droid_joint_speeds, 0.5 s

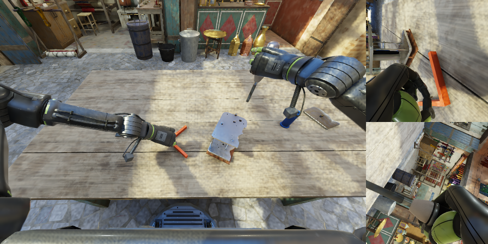R joints 59 69 -41 125 47 -49 -36, 549 -273 355, 89 -32 -32, 34 94 1, 0, tips 15 41 122, 21 47 124, 5 48 122, -12 47 122, -27 88 110. L joints 99 40 -128 119 50 -21 -16, 429 69 61, 57 -3 -82, 28 95 16, 0, tips 18 -39 106, 19 -52 108, 6 -45 63, -11 -43 56, -22 -41 51. Torso joints 375. Base. Head 0 50. Camera 100 -1 580, 64 0 -77, 0 -100 0

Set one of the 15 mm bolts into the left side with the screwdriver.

[0.00, 0.00, 0.00, 0.00, 0.00, 0.00, 0.00, 1.00, 0.000, 0.000, 0.000, 0.000, 0.000, 0.000, 0.000, 0.000, 0.000, 0.000, 0.000, 0.000, 0.000, 0.000, 0.000, 0.09, 0.10, -0.12, 0.14, -0.18, 0.03, -0.23, 1.00, -0.001, 0.000, 0.002, 0.000, 0.000, 0.000, 0.000, 0.000, 0.000, 0.000, 0.000, 0.000, 0.000, 0.000, 0.000, 0.000, 0.000, 0.000, 0.000, 0.00, 0.00]
